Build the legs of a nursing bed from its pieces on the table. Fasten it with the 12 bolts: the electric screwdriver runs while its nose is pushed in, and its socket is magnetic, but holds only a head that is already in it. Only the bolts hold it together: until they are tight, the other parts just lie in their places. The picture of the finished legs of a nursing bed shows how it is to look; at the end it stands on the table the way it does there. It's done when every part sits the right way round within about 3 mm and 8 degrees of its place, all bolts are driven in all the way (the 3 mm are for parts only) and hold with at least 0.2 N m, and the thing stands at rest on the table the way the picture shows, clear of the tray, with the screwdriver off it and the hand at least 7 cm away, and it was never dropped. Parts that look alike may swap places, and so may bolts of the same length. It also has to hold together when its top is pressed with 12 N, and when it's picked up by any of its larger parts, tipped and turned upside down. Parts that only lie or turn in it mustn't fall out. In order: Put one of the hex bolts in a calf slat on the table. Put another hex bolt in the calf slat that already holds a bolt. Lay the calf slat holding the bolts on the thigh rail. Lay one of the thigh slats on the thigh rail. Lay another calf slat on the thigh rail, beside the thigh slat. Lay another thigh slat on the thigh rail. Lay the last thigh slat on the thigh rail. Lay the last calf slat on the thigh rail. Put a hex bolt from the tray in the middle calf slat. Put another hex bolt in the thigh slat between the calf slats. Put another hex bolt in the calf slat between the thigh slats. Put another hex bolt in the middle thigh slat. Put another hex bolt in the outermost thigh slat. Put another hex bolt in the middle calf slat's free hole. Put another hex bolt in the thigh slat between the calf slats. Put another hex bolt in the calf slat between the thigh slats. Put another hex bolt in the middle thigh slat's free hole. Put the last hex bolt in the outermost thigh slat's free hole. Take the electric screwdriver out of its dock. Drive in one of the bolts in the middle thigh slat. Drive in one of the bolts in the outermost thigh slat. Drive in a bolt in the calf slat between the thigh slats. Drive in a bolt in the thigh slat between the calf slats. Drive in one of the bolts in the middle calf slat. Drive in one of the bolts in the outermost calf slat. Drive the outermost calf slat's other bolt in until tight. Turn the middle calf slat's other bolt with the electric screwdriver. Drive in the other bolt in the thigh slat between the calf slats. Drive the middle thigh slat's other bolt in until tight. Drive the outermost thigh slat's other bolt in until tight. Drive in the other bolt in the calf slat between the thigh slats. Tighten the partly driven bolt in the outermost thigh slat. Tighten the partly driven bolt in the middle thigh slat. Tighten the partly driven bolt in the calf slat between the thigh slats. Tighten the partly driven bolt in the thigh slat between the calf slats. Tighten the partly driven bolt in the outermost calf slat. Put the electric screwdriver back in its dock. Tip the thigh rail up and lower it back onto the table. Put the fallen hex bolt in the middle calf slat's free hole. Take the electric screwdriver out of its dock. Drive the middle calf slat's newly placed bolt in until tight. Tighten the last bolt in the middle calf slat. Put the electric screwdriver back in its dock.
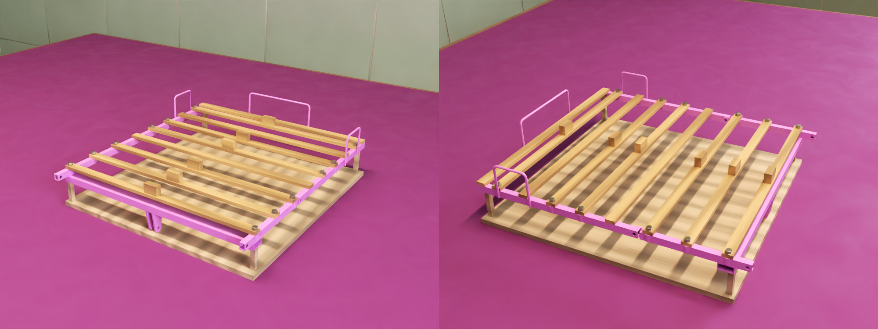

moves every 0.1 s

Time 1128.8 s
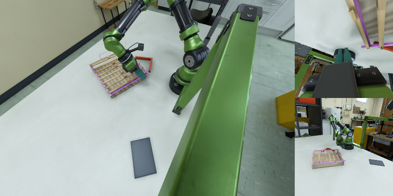C561 R496608344556582488477529593006e519528395

R499500527513525501500e524489505
R499501526512526501500
R499501526512527502500
R499501525510528502500
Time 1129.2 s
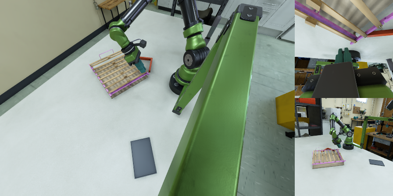C561 R496608357547586482519510598006e530523396

R500502523509527503500
R501505521508526503500e524492502
R501506520507525503500
R501508515505520502500
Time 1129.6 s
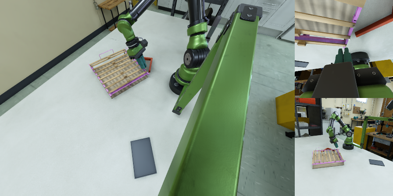C561 R496610366535590476554501584006e540519397

R501511509503513501500
R500512504502506501500
R500510501
R500506500
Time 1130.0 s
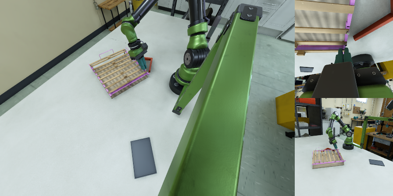C561 R496615367533591475561500579006e541520397

R500502500500500500500
hold
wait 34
R500500499
R501501498
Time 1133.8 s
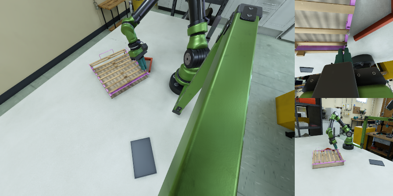C561 R496615367532591475561500579006e541520398

R502501498
R502502498
R502502498500500501500
R502503498
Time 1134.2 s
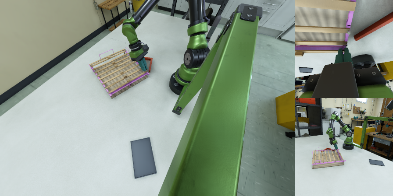C561 R497616366532591475561500579006e541520398

hold
R500502500
R500502501
R500502500
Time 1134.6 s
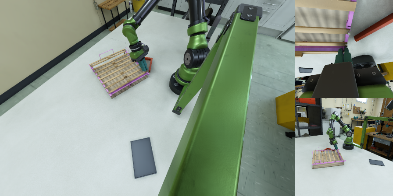C561 R497617366532591475561501579006e541520398

R500501500
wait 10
R500500500500500500505
hold
hold
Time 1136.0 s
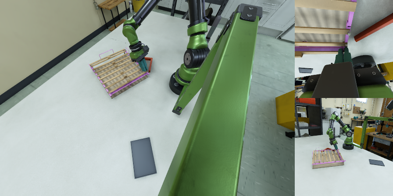C561 R497617366532591475561501579006e541520398

hold
hold
hold
hold
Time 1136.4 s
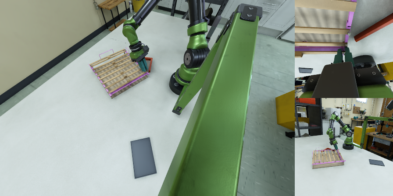C561 R497617366532591475561501579011e541520398

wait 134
R500496502
R501492505500500500540
R503486516502501502540
R505482528504501505540e524481482
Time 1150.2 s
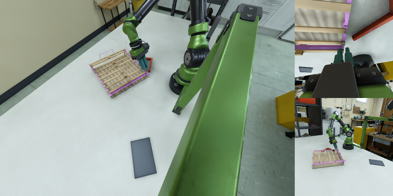C561 R497615368531592475561501579011e544518396

R510480539505502506540e526473468
R514482544506502507538e520469455
R519482547506502507500
R523481546506502507500
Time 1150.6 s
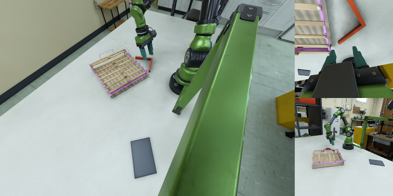C561 R502607385522596481563501578052e553506379

R526480544507502508500
R528479542507502507500
R532480539507502507500
R536481536506501507500
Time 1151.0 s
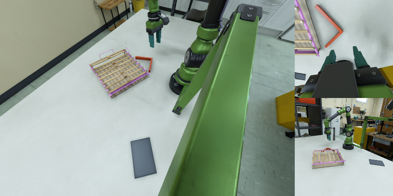C561 R515597405509599491566501575054e554500359

R539482533507501506500
R541483531507502506500
R543483528506502506500
R545481525506502506500
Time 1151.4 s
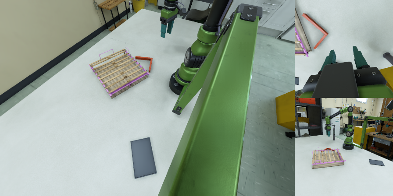C561 R533589418498600499568502573054e555499351

R545481521506502506500e509500490
R544484517506502506500
R548484514507501506500
R551483512507502506500
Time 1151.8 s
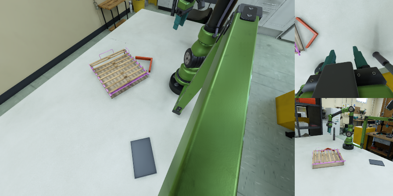C561 R551582426489599509569502572054e558499347

R551482509506502505500e508500496
R552481505506502505500
R551482500506502505500
R552484496506503505500
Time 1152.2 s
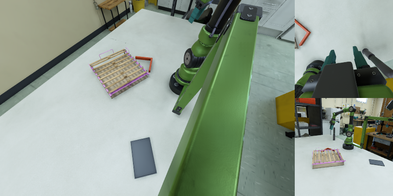C561 R573574428481596518571501570054e561499346

R550488490505502505500
R550491484503501503500
R548495480502500501500
R545500479
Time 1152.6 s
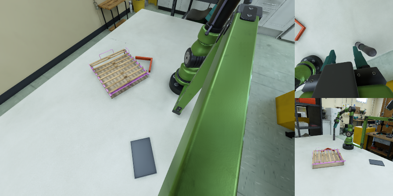C561 R594570422476594524572501569054e562499348

R541508486500500500500
R539515496e499504545
R536521508e495511567
R536524518e496521580
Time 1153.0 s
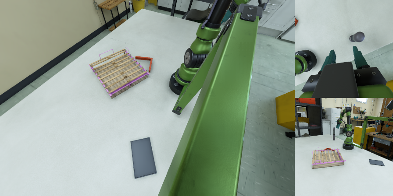C561 R610575420474594524572502569054e562501366

R530523517e502523565
R519518512e505519540
R510509506
R504503502
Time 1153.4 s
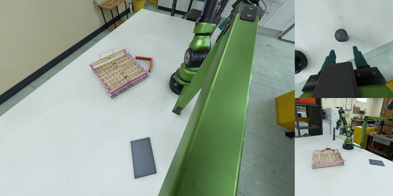C561 R619582426475594524572502569054e563509385

hold
hold
hold
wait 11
R498502502
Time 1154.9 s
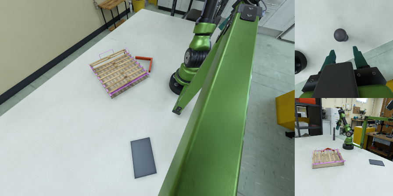C561 R619583426475594524573502569054e563509385

R495504505
R491508511
R487512516500500499500e490505509
R485514519
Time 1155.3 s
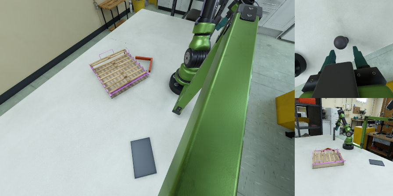C561 R615586430475594524572501569054e561510387

R485514517500500499500
R487511514
R489508511
R493505507
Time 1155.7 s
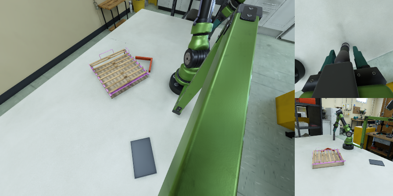C561 R610590436476594524572501569054e557512390

R496504504
R498502502
R499501501
hold
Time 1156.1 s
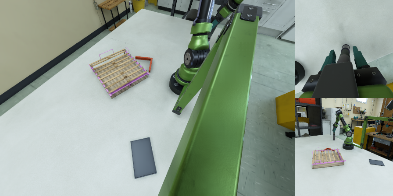C561 R609592437476594524572501569054e556512391

R500500500500500499460
R500500500500500499460
R500500500500500500460
R500500500500500501460
